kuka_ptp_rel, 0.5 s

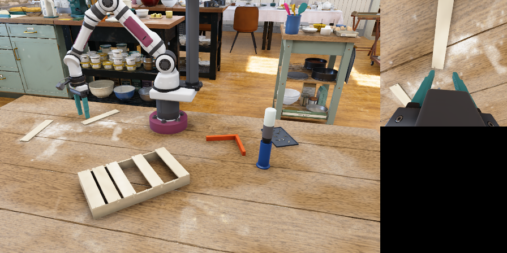R joints 77 35 112 -9 39 118, 86 -364 818, 1 1 -100, 44 90 1, 46. Camera 1113 360 1376, -86 -20 -47, -23 97 0

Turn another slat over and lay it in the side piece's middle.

PTP_REL {A1 1.88, A2 2.96, A3 -1.89, A4 0.19, A5 -1.07, A6 0.80}
